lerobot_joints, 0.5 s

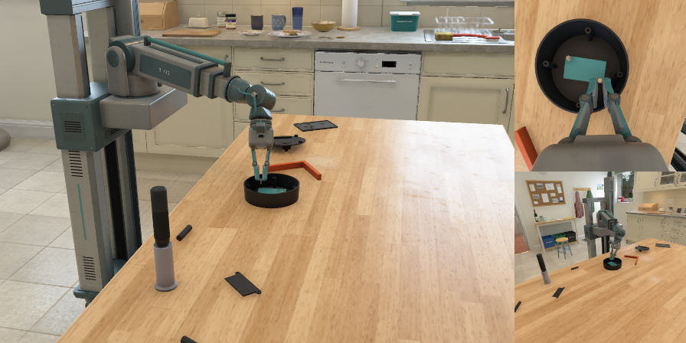R joints 21 81 29 29 -27 -66 61, 552 -292 54, 11 -48 -87, -96 -26 3, 8. Torso joints 605. Base. Camera 935 -1843 674, -23 91 -36, 97 24 -2
{"j1.pos": 20.9, "j2.pos": 80.8, "j3.pos": 29.3, "j4.pos": 29.0, "j5.pos": -26.9, "j6.pos": -66.0, "j7.pos": 61.4, "grip.pos": 9, "t1.pos": 605.0, "forward.pos": 0.0, "left.pos": 0.0, "turn_left.pos": 0.0}

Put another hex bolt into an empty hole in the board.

{"j1.pos": 20.9, "j2.pos": 79.6, "j3.pos": 30.3, "j4.pos": 29.9, "j5.pos": -27.2, "j6.pos": -64.9, "j7.pos": 62.0, "grip.pos": 0, "t1.pos": 605.0, "forward.pos": 0.0, "left.pos": 0.0, "turn_left.pos": 0.0}
